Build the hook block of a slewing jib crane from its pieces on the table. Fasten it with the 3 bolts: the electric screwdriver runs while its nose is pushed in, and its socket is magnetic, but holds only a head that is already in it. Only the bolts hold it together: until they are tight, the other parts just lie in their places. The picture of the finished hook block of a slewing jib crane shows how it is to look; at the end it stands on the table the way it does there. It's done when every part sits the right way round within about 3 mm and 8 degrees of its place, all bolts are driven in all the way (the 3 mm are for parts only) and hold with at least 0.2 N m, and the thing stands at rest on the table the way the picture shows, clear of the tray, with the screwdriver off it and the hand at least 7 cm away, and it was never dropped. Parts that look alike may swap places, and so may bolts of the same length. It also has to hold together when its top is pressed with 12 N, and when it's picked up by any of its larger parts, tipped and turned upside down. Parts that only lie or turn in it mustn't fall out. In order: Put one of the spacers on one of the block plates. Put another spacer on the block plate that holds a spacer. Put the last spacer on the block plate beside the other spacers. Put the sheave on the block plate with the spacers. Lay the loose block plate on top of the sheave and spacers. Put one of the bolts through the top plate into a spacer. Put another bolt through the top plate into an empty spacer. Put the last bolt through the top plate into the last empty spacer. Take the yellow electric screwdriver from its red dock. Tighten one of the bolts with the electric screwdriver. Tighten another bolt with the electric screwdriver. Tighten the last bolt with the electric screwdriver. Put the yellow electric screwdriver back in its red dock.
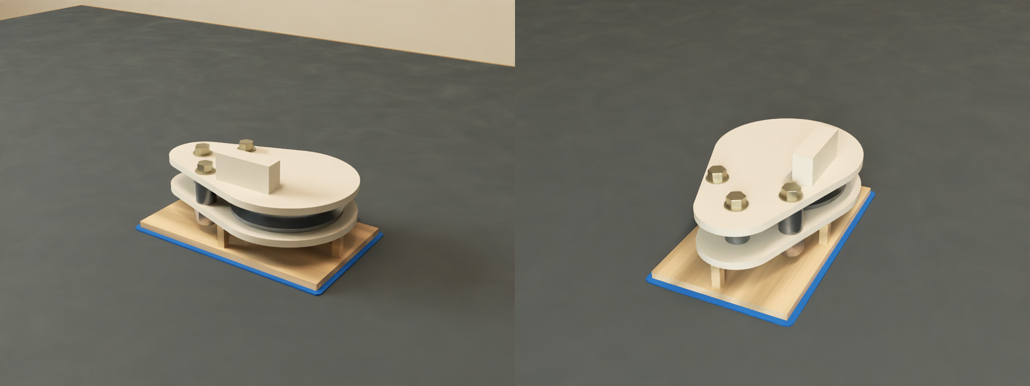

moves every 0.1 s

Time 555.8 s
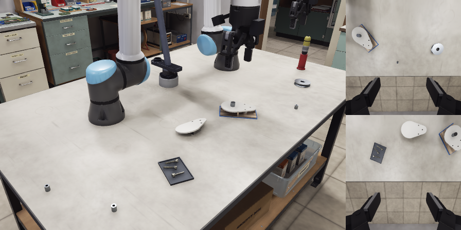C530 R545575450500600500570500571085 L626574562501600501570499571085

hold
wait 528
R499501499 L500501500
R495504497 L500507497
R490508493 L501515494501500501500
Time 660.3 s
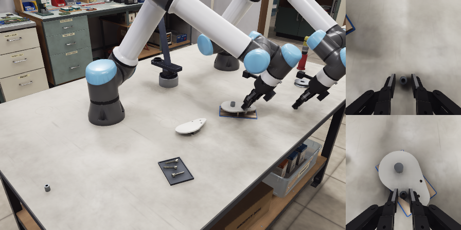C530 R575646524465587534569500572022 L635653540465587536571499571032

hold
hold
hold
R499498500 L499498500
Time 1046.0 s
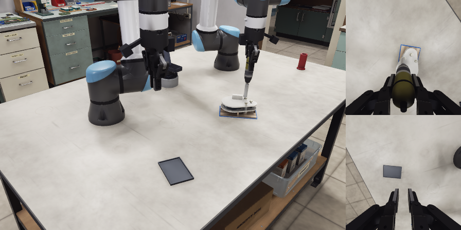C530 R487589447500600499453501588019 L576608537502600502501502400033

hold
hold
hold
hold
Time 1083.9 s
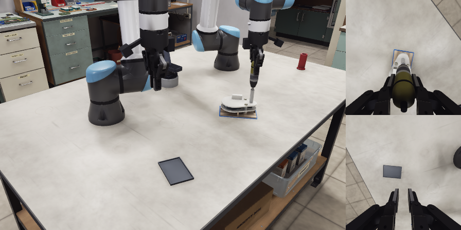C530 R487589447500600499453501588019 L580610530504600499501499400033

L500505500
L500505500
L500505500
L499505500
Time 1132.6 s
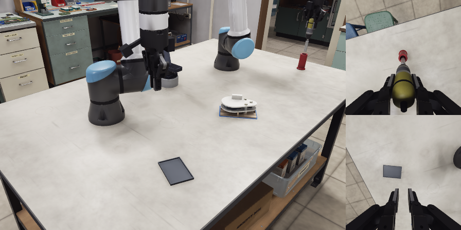C530 R487589447500600499453501588019 L685597663501600501551500414033

L500505501
L500509501
L501512500
L500515500
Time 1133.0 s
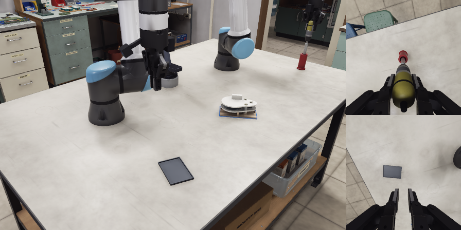C530 R487589447500600499453501588019 L685601664501600501551500414033

L500517501500500499500
L500519501
L500521500
L500522499
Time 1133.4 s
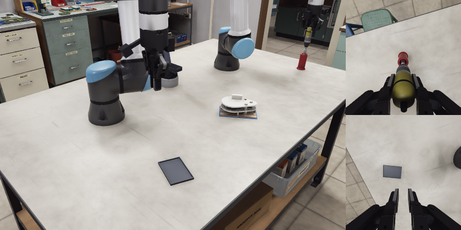C530 R487589447500600499453501588019 L685610664502600501551500414033

L500522499
L499520500
L499515500
L500512499
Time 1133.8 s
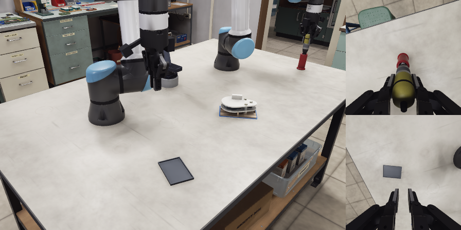C530 R487589447500600499453501588019 L685619664502600501551500414033

L500508499
L500504500
L500502500
hold
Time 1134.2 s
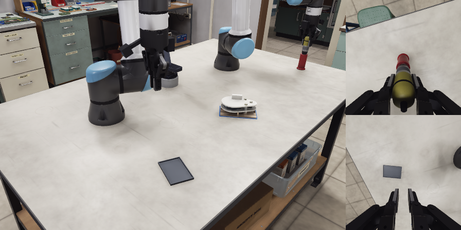C530 R487589447500600499453501588019 L685622664502600501551500414033

hold
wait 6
L500501499499500500523
hold
hold
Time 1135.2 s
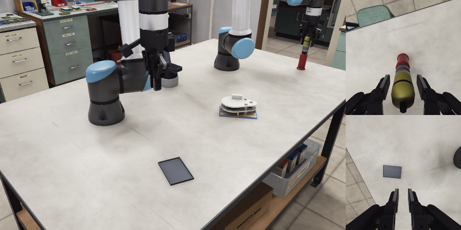C530 R487589447500600499453501588019 L685622663502600501551500414056

hold
L500498500
L500492500
L500485500
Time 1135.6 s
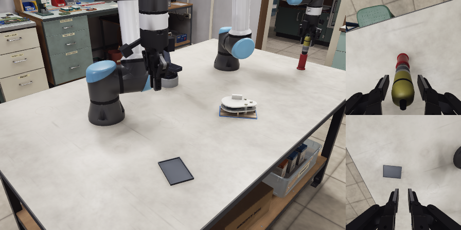C530 R487589447500600499453501588019 L685621663502600501551500414056

L500477501
L500472501501500500500
L500468500
L500468499
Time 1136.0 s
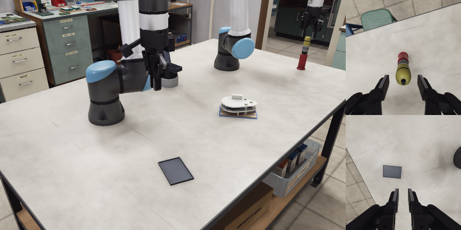C530 R487589447500600499453501588019 L685609664503600502551500414056

L500472500500500501500
L500478500
L500482501
L500488501
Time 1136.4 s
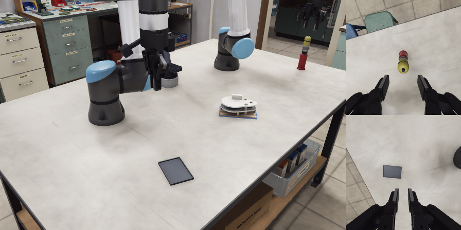C530 R487589447500600499453501588019 L685598664502600502551500414056

L500495500
hold
hold
hold
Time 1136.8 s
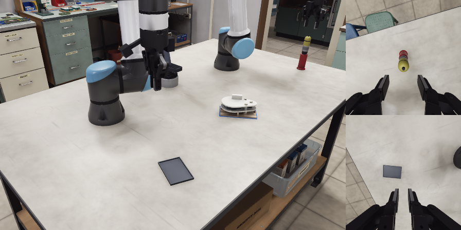C530 R487589447500600499453501588019 L685597664502600502551501414056

hold
hold
hold
hold
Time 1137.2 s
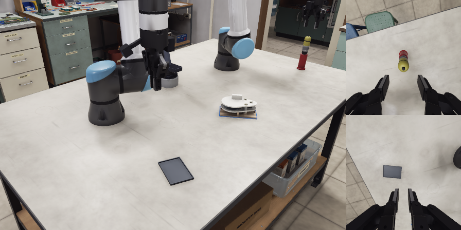C530 R487589447500600499453501588019 L685597664502600502551501414056

hold
hold
hold
hold
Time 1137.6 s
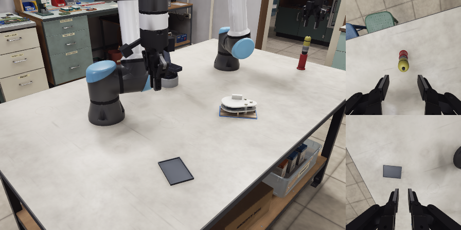C530 R487589447500600499453501588019 L685597664502600502551501414056

done
